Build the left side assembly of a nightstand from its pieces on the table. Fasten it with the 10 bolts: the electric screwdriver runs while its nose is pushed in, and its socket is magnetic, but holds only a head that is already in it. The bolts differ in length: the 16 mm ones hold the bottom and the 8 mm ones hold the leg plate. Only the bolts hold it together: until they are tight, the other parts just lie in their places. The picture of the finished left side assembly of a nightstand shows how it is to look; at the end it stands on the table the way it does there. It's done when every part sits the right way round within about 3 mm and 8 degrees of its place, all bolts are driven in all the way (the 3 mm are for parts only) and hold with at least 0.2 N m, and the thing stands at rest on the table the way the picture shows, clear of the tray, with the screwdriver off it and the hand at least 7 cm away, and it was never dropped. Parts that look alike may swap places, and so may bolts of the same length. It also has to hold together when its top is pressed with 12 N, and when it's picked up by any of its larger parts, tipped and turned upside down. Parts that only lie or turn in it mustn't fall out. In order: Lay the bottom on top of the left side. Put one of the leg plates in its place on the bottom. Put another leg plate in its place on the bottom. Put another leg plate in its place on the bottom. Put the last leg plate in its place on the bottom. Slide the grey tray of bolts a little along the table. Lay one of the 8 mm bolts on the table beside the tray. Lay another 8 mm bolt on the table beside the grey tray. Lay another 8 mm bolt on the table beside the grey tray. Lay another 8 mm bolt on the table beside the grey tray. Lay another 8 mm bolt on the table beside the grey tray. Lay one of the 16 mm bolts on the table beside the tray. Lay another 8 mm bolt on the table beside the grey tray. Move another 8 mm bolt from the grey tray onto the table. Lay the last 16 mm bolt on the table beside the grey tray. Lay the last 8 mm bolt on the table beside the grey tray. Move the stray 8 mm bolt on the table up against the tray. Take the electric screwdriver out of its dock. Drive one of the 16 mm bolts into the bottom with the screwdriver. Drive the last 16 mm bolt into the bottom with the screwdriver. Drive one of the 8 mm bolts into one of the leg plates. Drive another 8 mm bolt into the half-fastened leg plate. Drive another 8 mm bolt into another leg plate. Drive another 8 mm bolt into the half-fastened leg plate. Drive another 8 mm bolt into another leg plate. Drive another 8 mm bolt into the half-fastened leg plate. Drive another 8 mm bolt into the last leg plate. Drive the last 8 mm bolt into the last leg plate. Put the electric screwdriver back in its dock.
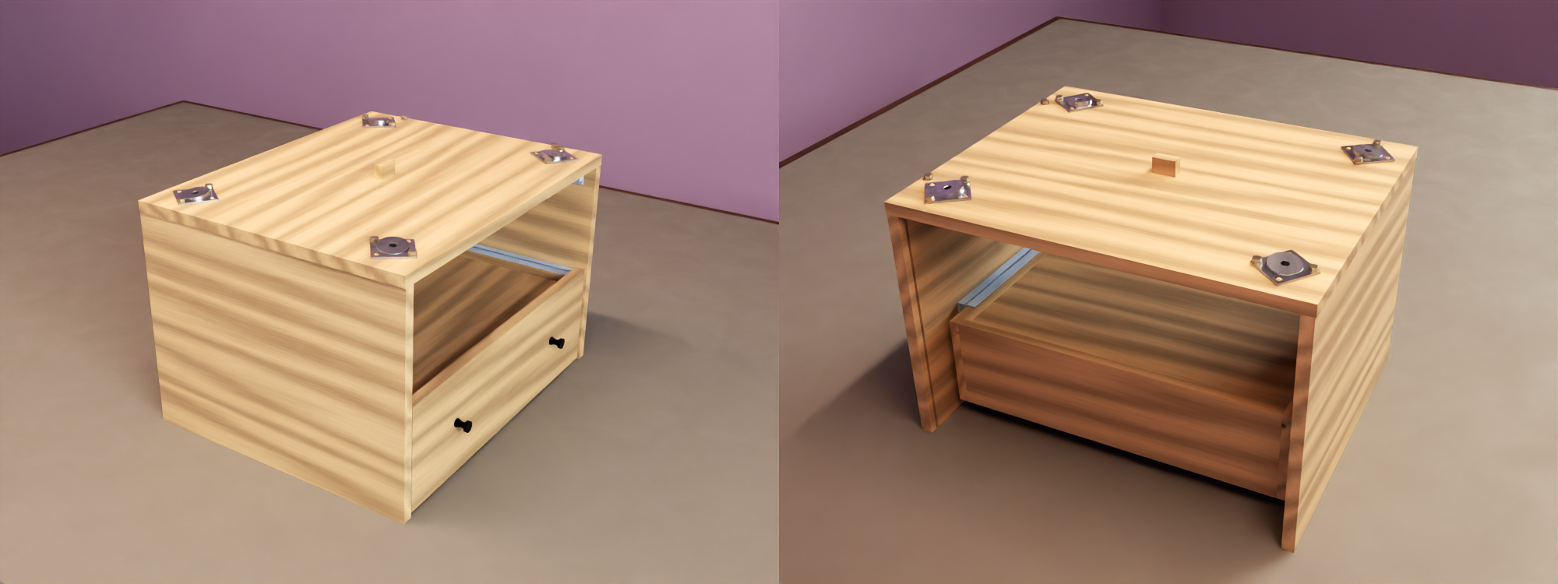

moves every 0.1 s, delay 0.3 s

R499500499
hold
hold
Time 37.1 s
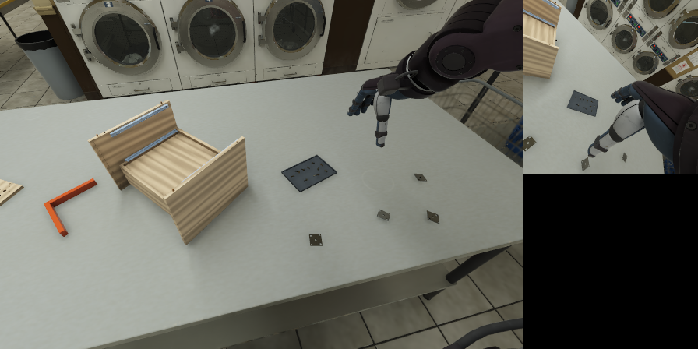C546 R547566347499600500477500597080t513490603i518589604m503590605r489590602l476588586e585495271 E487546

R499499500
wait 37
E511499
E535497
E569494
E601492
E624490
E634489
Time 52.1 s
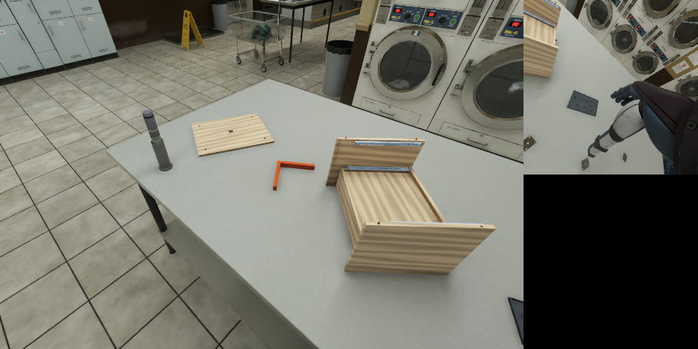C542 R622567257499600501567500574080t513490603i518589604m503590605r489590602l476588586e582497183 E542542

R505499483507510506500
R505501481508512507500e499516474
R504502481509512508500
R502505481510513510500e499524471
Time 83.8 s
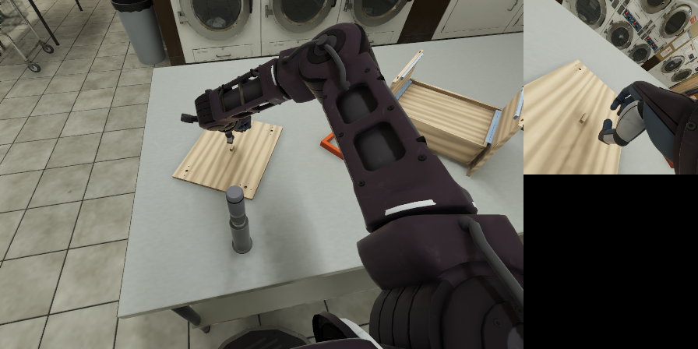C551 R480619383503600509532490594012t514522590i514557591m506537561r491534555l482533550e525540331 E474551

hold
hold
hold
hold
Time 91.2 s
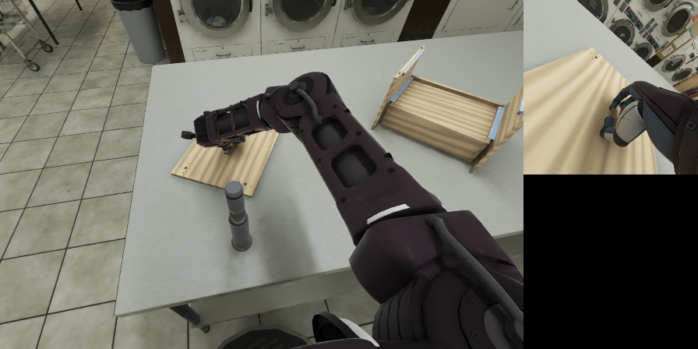C551 R475632385503599510531489594005t514528589i515553592m506538552r492536547l482535543e518556330 E474551

R507490502i501492497e506496502
R501487499t501508498i501492497
R501486498t502508497i502490495e503485505
R499484498t502509497i502489494e502482505
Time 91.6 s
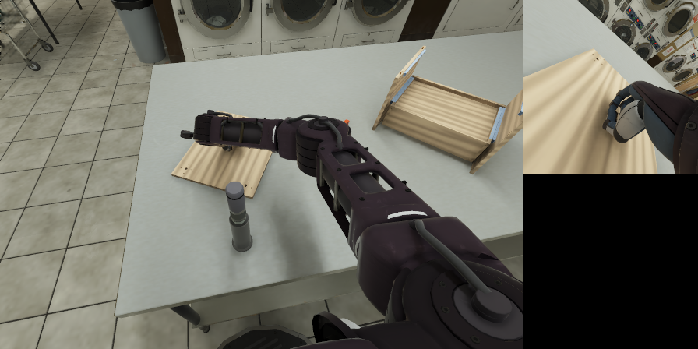C551 R475632385503599510532490594000t515537585i517541587m506538552r492536547l482535543e526574327 E474551

R499502500t503510496i503488493e499505498
Rt503511495i503488492
Rt504512494i503487490
Rt504512494
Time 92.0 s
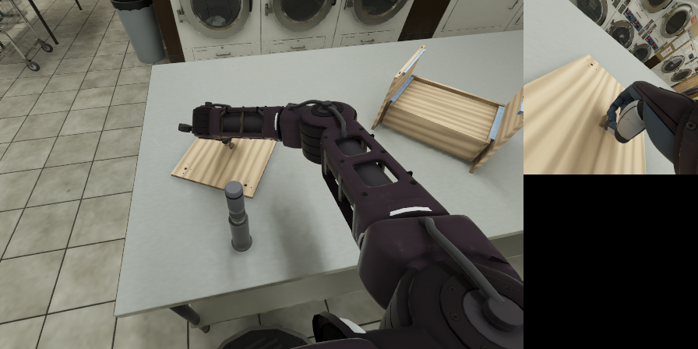C551 R475626385503599511532489594000t513538587i516541590m506538552r492537547l482535543e527567329 E474551

hold
Rt504510495i502489491
Rt504509496i502490492m500500501
R500499497t504508496r500499501
R500497496t504507497i502491494m500500501l500499501e502495502
R500492497t504506498i501493495m500500501e502488504
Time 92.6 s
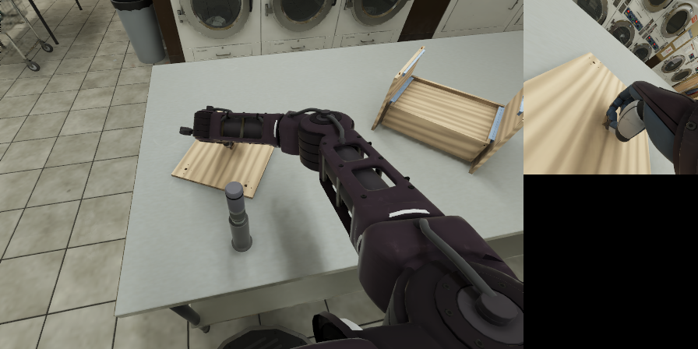C551 R475629385503599510532489594000t512539587i517540591m506538552r492537547l482535543e526571328 E474551

R500485499t504505498m500499502r500500501e502483505
R500482499t504503499i501495496r500500502l500500501e502481504
R500482499t504503500m500500502r500499502e501482504
R500488499t504503499l501500501
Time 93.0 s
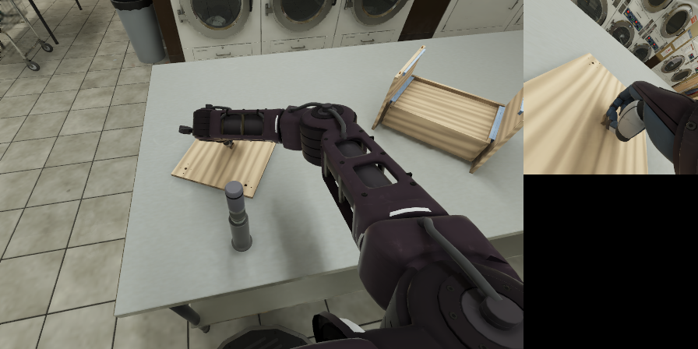C551 R475627385503599510532489594000t512540587i517540591m506538554r492536548l482534544e527568329 E474551

Rt504504499m500500501
hold
hold
hold
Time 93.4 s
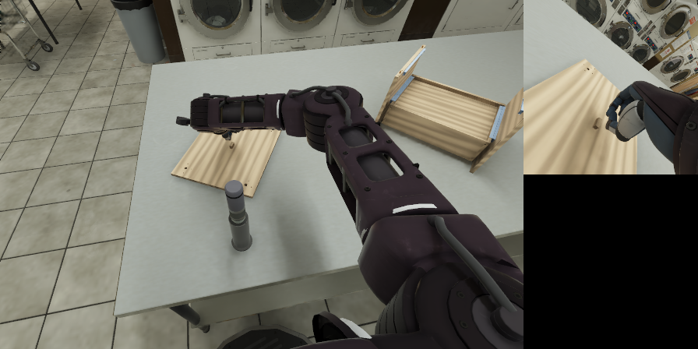C551 R476620385503599510532489594000t512539588i517540591m506537556r492535550l482534545e528561330 E474551

hold
Rt503502500i500496497m500500501r500500501l500499501
Rt503494502i500504499m500500503r500500502l500499502
Rt501486503i498514500m500500502r500499504l500499504
Rt501482503i498518501m500500502r500499504l500499504
Rt501486502i498513501m499500504
Rt501492501r500500502
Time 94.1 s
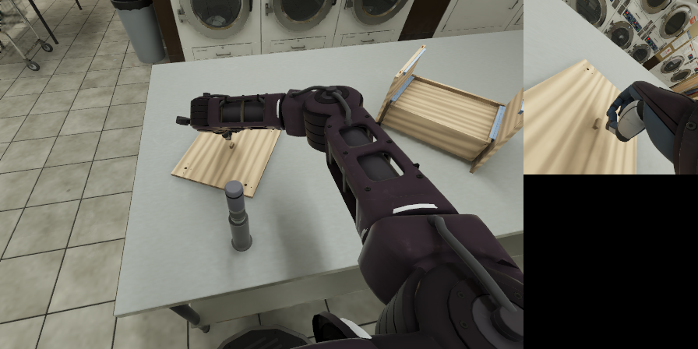C551 R476621385503599510532489594000t512538588i516542591m506537557r492535551l483534546e528561330 E474551

Rt501497500
Rt500499499m500500501
hold
hold
